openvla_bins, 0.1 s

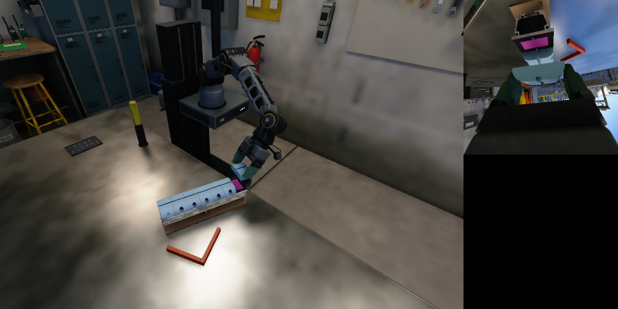R 38 46 834, -53 79 30, 44 56 -70, 74. Base. Camera 1476, 2 -79 -62

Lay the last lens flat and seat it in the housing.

127 134 133 128 128 128 163 128 128 128
